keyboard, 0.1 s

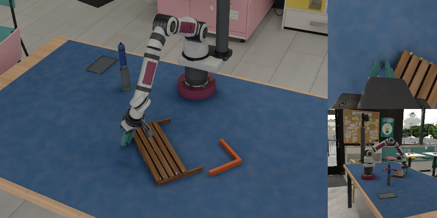R -210 1113 1234, -32 92 20, 72 10 68, 15. Camera 1130, -3 61 79, 100 6 0

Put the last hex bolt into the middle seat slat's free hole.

> k4 q1 l4
